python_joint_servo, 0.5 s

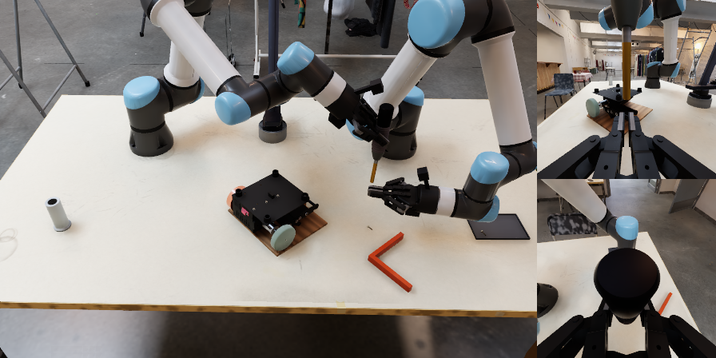R joints 43 22 93 160 62 -26, 432 261 311, 14 77 -63, 98 -18 0, 33. L joints -32 26 119 53 42 -2, 436 284 128, -17 -98 3, -99 17 0, 5. Camera 1334 13 937, -76 -2 -65, -2 100 0
right.servo_j([0.747, 0.383, 1.625, 2.791, 1.082, -0.445])
right.gripper.move(0.033)
left.servo_j([-0.553, 0.461, 2.076, 0.921, 0.729, -0.031])
left.gripper.move(0.005)

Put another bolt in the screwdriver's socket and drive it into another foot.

right.servo_j([0.701, 0.298, 1.705, 2.768, 1.049, -0.483])
right.gripper.move(0.023)
left.servo_j([-0.541, 0.312, 2.147, 1.194, 0.736, 0.113])
left.gripper.move(0.009)
